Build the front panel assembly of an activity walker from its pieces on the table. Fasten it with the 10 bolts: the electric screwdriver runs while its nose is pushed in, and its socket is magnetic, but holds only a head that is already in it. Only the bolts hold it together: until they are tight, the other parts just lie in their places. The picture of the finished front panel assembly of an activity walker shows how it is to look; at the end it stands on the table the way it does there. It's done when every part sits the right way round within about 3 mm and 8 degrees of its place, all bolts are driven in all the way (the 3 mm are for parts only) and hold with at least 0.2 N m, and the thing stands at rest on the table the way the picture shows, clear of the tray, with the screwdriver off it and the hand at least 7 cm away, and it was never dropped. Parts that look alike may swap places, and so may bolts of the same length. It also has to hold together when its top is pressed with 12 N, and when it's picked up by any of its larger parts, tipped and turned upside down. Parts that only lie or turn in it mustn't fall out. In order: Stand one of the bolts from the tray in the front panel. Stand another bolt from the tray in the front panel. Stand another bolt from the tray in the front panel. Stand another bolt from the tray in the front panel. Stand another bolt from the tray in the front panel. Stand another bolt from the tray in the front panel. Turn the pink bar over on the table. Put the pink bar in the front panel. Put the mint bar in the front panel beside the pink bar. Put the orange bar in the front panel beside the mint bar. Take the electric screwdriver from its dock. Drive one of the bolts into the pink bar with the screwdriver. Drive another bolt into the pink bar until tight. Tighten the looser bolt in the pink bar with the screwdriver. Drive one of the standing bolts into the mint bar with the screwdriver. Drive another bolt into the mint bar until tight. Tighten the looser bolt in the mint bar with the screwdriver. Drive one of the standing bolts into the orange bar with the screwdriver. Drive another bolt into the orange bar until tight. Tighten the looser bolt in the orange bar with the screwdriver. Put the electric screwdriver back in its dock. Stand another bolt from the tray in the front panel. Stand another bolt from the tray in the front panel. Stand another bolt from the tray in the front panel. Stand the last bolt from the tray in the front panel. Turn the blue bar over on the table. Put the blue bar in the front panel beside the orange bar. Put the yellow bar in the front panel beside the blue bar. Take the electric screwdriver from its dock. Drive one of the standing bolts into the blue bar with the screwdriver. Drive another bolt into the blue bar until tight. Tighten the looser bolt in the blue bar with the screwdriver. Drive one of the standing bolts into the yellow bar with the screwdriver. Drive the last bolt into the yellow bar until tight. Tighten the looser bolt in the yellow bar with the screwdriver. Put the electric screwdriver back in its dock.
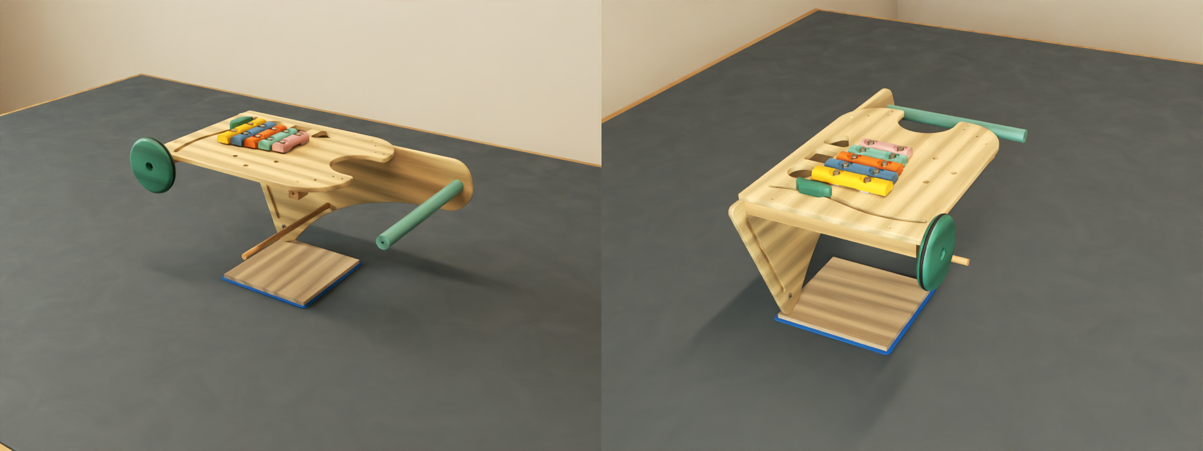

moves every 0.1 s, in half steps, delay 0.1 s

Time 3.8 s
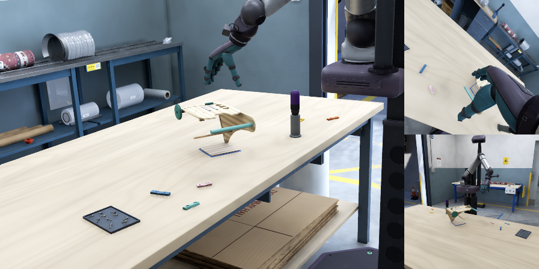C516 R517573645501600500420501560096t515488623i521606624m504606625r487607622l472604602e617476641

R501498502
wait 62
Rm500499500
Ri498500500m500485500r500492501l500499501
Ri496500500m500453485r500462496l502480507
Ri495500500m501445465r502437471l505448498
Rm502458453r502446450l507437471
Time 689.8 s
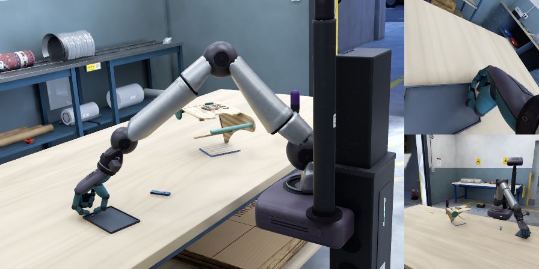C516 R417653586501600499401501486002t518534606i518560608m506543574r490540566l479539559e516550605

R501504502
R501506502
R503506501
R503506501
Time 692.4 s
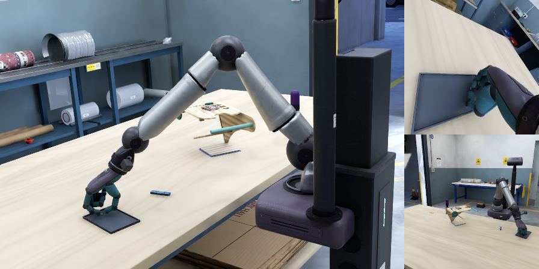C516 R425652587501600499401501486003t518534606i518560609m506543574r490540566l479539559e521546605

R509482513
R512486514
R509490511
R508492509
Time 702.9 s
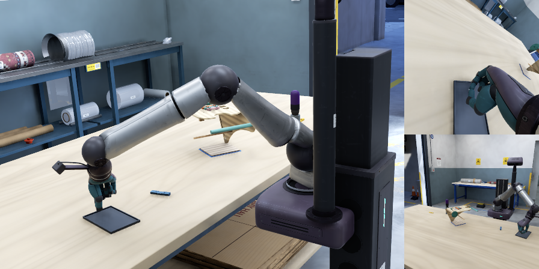C516 R423649586501600499478501598000t518539606i520551608m506545565r490542559l478541553e513559563

hold
Rt502514491i503486490m500500499r500501499
Rt502515491m500500499r500501499l500500499
Rt502515490i503485489
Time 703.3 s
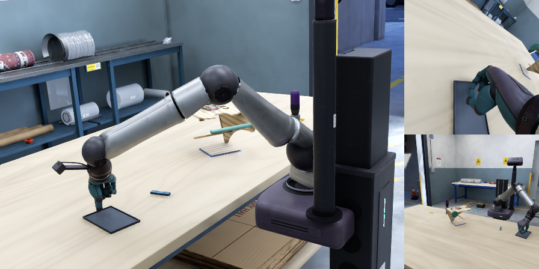C516 R423649586501600499478501598000t518539606i519551608m506545564r490543557l478541552e513559563

Rt502516490m500500499r500500499l500501499
hold
Rm500500499
Ri503485488r500501499
hold
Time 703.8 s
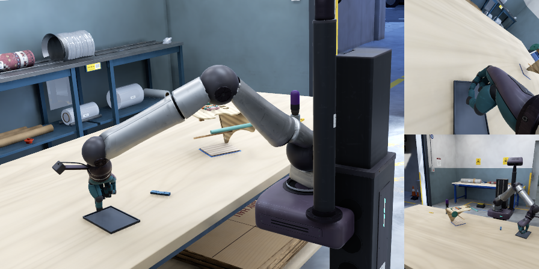C516 R423649586501600499478501598000t518539606i519551608m506545563r490543557l478542551e513559563

hold
R507480510502500499500
R512458526505498497500
R523432549504496492500i503485488
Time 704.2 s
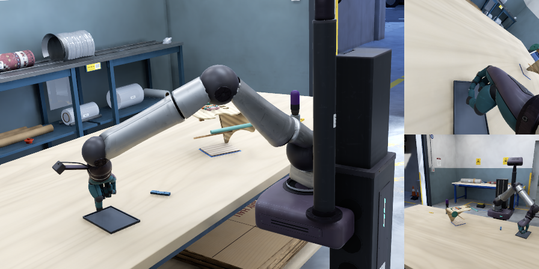C516 R424648586501600499478501597000t518539606i520551608m506545563r490543556l478542551e514559563

R531418568506494487500
R538410583505492482500
R541410588506492480500
R542408590506492480500
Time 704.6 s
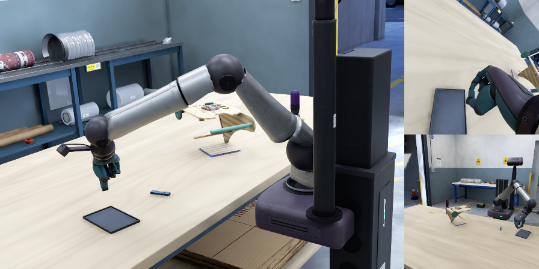C516 R428636597507600502475500597000t518539606i519551608m506545563r490543556l478542551e518553568

R542408590506492480500
R541406591506492480500
R542406592507492481500
R541412595508490480500
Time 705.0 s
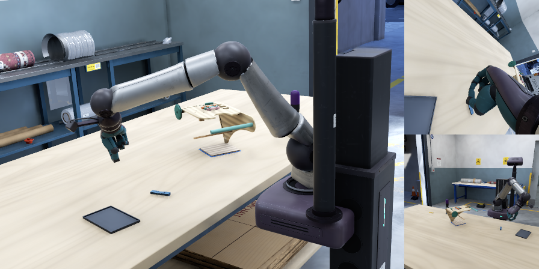C516 R435620612519598506470500595000t518539606i519551608m506545563r490543556l478542551e523546576

R542418597508490480500
R544430603508492480500
R548444610507492481500
R553462616507492481500
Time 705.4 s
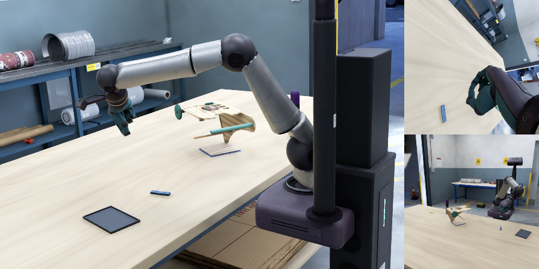C516 R443605629530595511465500593000t518539606i519551608m506545563r490543556l478542551e527543582

R556478621508492480500
R558490620510492482500
R557498618510492482500
R554500618507492486500
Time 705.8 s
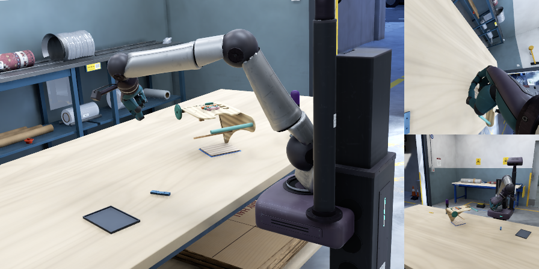C516 R452601650540590517460501592000t518539606i519551608m506545563r490543556l478542551e528541588

R553500621
R554500622
R557500623
R558502620
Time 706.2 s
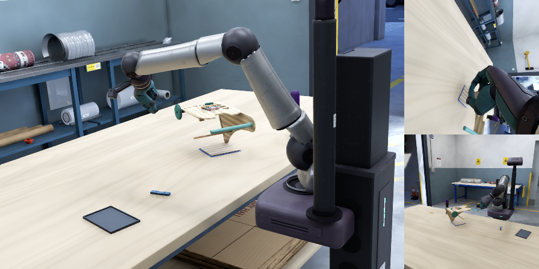C516 R461601671546586521457501590000t518539606i519551608m506545563r490543556l478542551e529540594

R558502620501500502500
R558506620
R557512623
R558516625
